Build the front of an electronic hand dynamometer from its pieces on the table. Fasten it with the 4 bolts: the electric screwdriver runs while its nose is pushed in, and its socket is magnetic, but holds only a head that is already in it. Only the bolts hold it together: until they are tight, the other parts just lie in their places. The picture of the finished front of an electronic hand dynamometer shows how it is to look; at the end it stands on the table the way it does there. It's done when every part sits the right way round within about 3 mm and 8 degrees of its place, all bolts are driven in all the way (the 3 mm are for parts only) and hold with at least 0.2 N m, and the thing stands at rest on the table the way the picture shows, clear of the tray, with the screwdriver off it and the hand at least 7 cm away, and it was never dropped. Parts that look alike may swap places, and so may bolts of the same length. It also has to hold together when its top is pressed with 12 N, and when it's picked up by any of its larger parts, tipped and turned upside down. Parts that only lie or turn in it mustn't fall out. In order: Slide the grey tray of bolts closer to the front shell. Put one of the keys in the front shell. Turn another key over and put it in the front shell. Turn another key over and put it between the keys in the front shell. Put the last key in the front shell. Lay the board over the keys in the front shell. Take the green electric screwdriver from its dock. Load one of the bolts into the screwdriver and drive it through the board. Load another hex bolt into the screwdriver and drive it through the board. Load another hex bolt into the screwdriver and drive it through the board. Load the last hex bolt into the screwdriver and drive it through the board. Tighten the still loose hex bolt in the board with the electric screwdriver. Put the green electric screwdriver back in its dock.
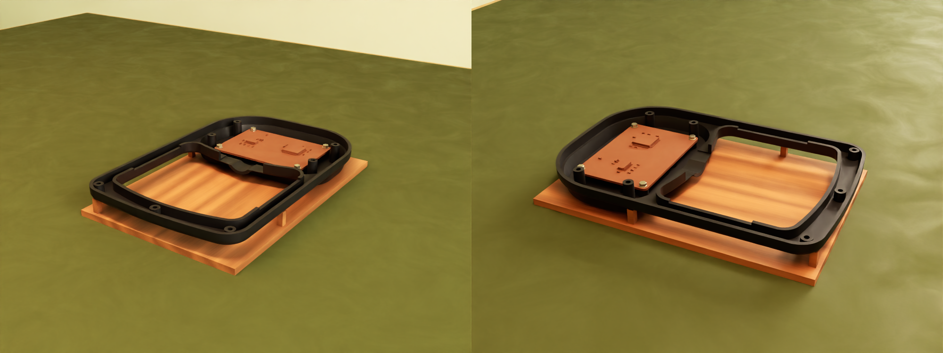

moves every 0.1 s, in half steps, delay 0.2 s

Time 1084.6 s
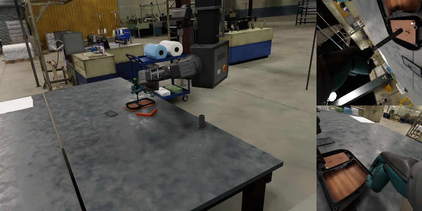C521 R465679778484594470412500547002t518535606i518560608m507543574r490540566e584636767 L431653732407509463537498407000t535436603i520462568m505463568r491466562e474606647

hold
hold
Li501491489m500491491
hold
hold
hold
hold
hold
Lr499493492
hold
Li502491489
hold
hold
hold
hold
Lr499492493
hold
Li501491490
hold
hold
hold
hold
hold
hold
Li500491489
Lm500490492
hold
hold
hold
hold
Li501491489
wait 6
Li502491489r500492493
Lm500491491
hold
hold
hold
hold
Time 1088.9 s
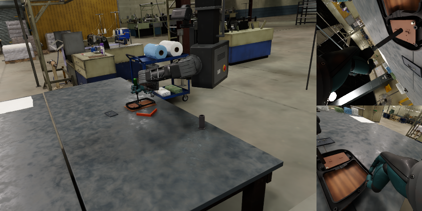C521 R465679778484594470412500547002t518535606i518560608m507543574r490540566e584636767 L431653732407509463537498407000t535436603i520462568m505463567r491466561e474606647

hold
Li501491489
hold
hold
hold
Lm499490491
Lr499493493
Li500491489
hold
hold
hold
hold
hold
hold
Li501491489
Lm500490492
hold
hold
hold
Li502491489
hold
hold
Lm500491491
hold
hold
hold
hold
hold
Li501491489
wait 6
Li500491490
hold
hold
hold
Lm501490492
Li501491489
hold
hold
Lm500491491
hold
Lm499491491
hold
hold
hold
Li502491489
hold
hold
hold
hold
Li501491489
hold
hold
L500492500
L500472500
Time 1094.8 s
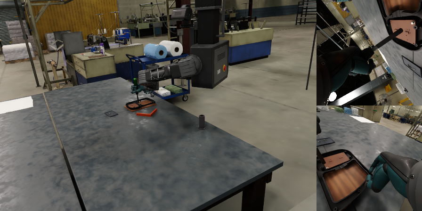C521 R465679778484594470412500547002t518535606i518560608m507543574r490540566e584636767 L431653732407509463537498407000t535436603i520462568m505463567r491466561e474606647

L498448500e486466493
L498424500
L498408500
L500400502
L502400502m500490492e486446489
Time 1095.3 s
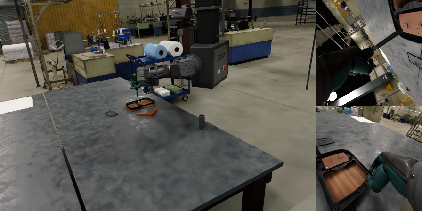C521 R465678778484594470412500547002t518535606i518560608m507543574r490540566e584636767 L431641732407509464536498407000t535436603i520462568m505463567r491466561e471600645

L502404500
L500412498
L498436498i500491489
L498456502
L498480502
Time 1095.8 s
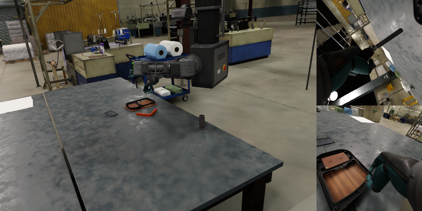C521 R465679778484594470412500547002t518535606i518560608m507543574r490540566e584636767 L431617731407509464536498407000t535436603i520462568m505463567r491466561e468587641

hold
L500500500i501491489
hold
hold
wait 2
Lm500491491
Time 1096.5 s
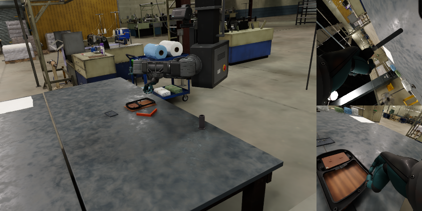C521 R465679778484594470412500547002t518535606i518560608m507543574r490540566e584636767 L431613732407509463537498407000t535436603i520462568m505463567r491466561e467585641

B501502503
B505509512
B511519526
B517530541
R488498493 B522539555
Li502491489 B528546565
B534550572
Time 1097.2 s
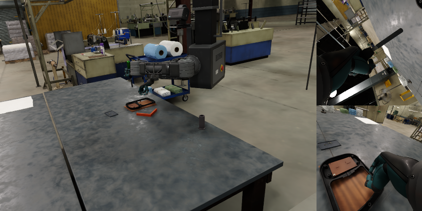C521 R450679767486594469409500541002t518535606i518560608m507543574r490540566e569636763 L419614718410510457543498410000t535436603i520462568m506463567r491466561e461585630

B539551575
B541549576
B542545573
Li501491489 B541538567
B536531558
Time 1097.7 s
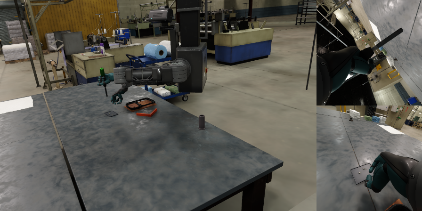C521 R395678715494594466401500517002t518535606i518560608m507543574r490540566e512636742 L379613660424509436564498424000t535436603i520462568m506463567r491466561e443585586

B529523547
B522515533
B512508518
hold
hold
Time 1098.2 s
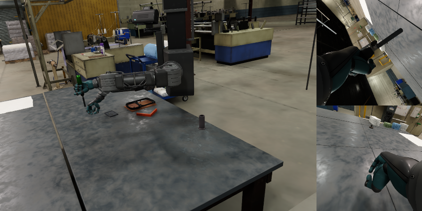C521 R362679671501594466400500497002t518535606i518560608m507543574r490540566e471636722 L356613614438509422578498438000t535436603i520462568m506463567r491466561e433585554

hold
hold
hold
hold
Li500491489
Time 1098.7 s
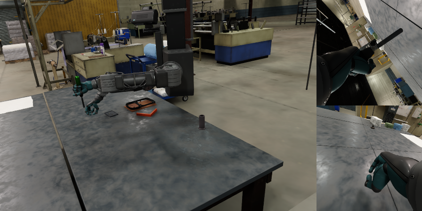C521 R361679670501594466400500496002t518535606i518560608m507543574r490540566e470636721 L356613613439509422579498438000t535436603i520462568m506463567r491466561e433585553

Lm500490492
hold
hold
hold
Li501491489
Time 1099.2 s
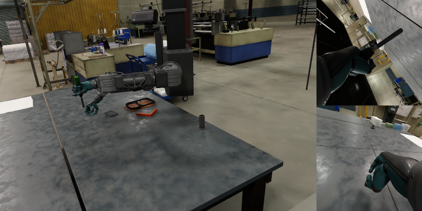C521 R361679670501594466400500496002t518535606i518560608m507543574r490540566e470636721 L356613613439509421579498438000t535436603i520462568m506463567r491466561e433585553

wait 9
Li502491489
Lm499491491
hold
hold
hold
hold
hold
Li501491489
hold
Lm500490492
hold
R500500502
R507502514500494500500
R517504531500486500500
R529510555500478500500
R539512572500472500500
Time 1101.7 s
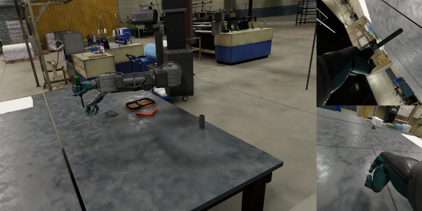C521 R362679672502594466400500493002t518535606i518560608m507543574r490540566e470636721 L356613613439509421579498438000t535436603i520462568m505463567r491466561e433585553

R544510584500468500500
R546508586500466500500 Lm500491491
R546510588498466500500 Li500491489
R548516586498464498500
R548516586500464498500
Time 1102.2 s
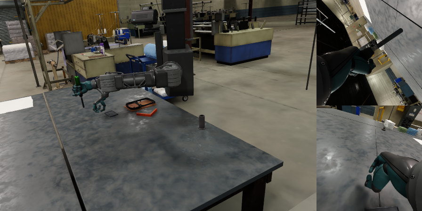C521 R373681691511594468406500467002t518535606i518560608m507543574r490540566e478633732 L356613613439509421579498438000t535436603i520462568m505463567r491466561e433585553

R548518584500464500500
R541522574500470500500
R531526556500476500500
R518530533500486498500
R507534512 Li501491489
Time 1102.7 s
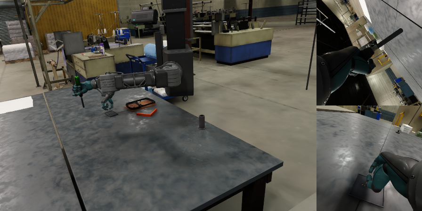C521 R385686711519594471418499443002t518535606i518560608m507543574r490540566e482631738 L356613613439509421579498438000t535436603i520462568m505463567r491466561e433585553

R500524502
R498510498502500500500
R498502500
hold
hold
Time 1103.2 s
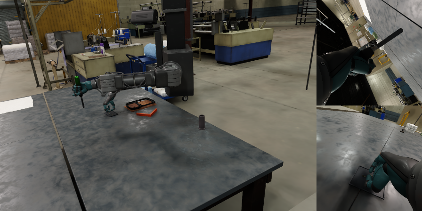C521 R387692715522594473422500438002t518535606i518560608m507543574r490540566e481632737 L356613613439509421579498438000t535436603i520462568m505463567r491466561e433585553

Li502491490
hold
hold
hold
Lm500490492
hold
hold
Li501491489
hold
hold
hold
hold
hold
hold
Li500491489
hold
hold
hold
Li501491489
hold
hold
hold
hold
hold
Lm500491491
hold
hold
hold
hold
Li502491489
hold
hold
hold
Li501491489
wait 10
Li500491489
hold
hold
hold
hold
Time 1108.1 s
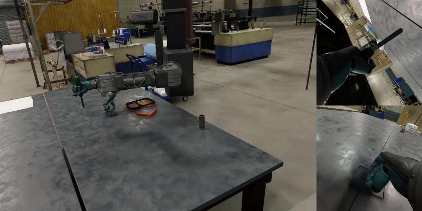C521 R387692715522594473422500438002t518535606i518560608m507543574r490540566e481632737 L356613613439509421579498438000t535436603i520462568m505463567r491466561e433585553

Li501491489m499490492
hold
hold
hold
hold
Lm500490492
hold
hold
hold
hold
Li502491489
hold
Lm501491491
hold
hold
hold
hold
Lm499490492
Li501491489
hold
hold
hold
hold
Li500491489
hold
hold
hold
hold
Lm500491491
hold
Li501491489
hold
hold
Lr499492493
hold
hold
Li502491490
hold
hold
hold
hold
hold
hold
Li501491489m500490492
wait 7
Li500491489
hold
Lr500492493
hold
R500500498
R502504496500498500500 Li501491489
R504508492 Lm500491491
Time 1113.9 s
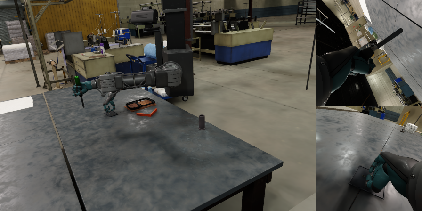C521 R387692715522594473422500438002t518535606i518560608m507543574r490540566e481632737 L356613613439509421579498438000t535436603i520462568m506463567r491466561e433585553

R504508492
R502508492
R502508492500498502500
R502508492 Lr499493493
R502510494
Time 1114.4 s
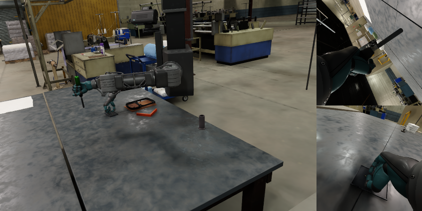C521 R388694713522594473422500437002t518535606i518560608m507543574r490540566e482632736 L356613613439509421579498438000t535436603i520462568m506463567r491466561e433585553

R502510496
R500510498
R500508500 Li502491489
R498506500
R500506500
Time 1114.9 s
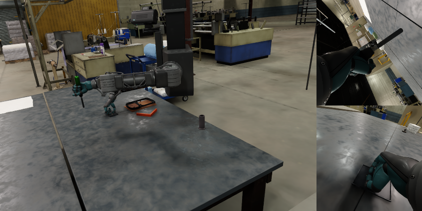C521 R389696712521594474423500436002t518535606i518560608m507543574r490540566e482633736 L356613613439509421579498438000t535436603i520462568m506463567r491466561e433585553

R500506500
R500506500
R500500500
Li501491489
hold
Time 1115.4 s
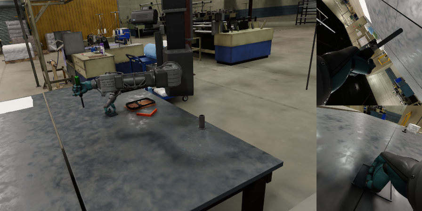C521 R389698712521594473423499436001t518535606i518559608m507543574r490540566e482634735 L356613613439509421579498438000t535436603i520462568m506463567r491466561e433585553

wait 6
Ri500500499
Li500491489
R500504500
hold
Ri500500501
Rt500504500i500496501
R500504500500500498500 Li501491489
Ri500495500 Lm499490492
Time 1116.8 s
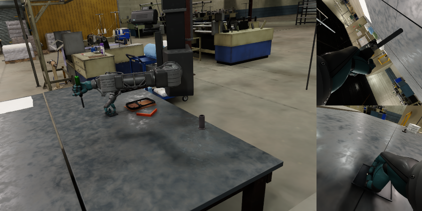C521 R389698712521594473423499436001t518535606i518559607m507543574r490540566e482634735 L356613613439509421579498438000t535436603i520462568m506463567r491466561e433585553

R498504500t500502500i501495500
hold
Rt499503500
Rt500499500i499500500
Rt500501499i500498499m500500499r500500499
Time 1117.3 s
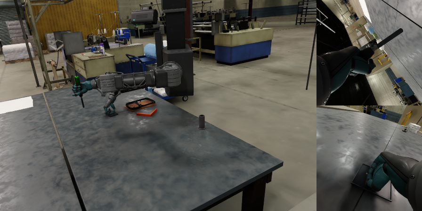C521 R388698712522594473423500436000t518539606i519553608m507543574r490540566e481634735 L356613613439509421579498438000t535436603i520462568m505463567r491466561e433585553

Rm500500497r500500497
Lm500491492
Rt500502499m500500497r500500497 Li502491489
Rm500500497r500501497
hold
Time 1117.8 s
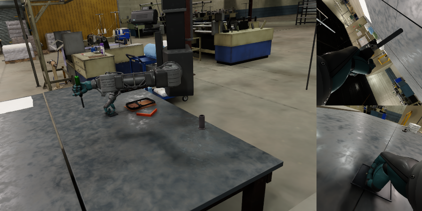C521 R388698712522594473423500436000t518539606i519552608m507543572r490540564e481634735 L356613613439509421579498438000t535436603i520462568m505463567r491466561e433585553

Rm500501498 Lm500491491
hold
Rr500500499
hold
R502502500i501497499m500500499
R502496500t500503499r500501499 Li501491489
R502490500m500500498
